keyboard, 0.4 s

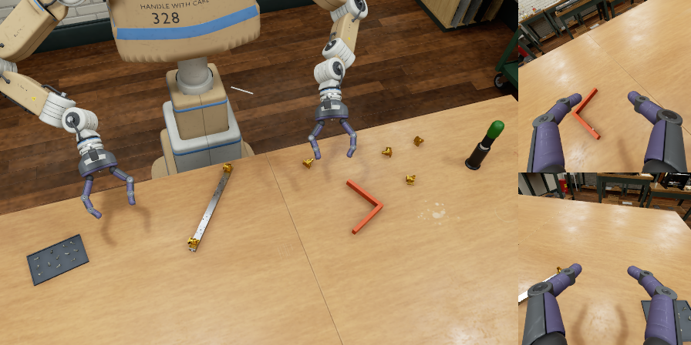R -355 944 578, 40 47 -79, -89 0 -45, 69, tips 0 -43 146, 0 43 146. L 215 956 761, 4 49 -87, -96 25 10, 70, tips 0 44 146, 0 -43 147. Base. Camera 1131, 1 81 59, 100 -1 0

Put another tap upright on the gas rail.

L> a4 f20 w16 i2 e20 l22 x31 thumb 0 -16 -1 index 0 23 -3
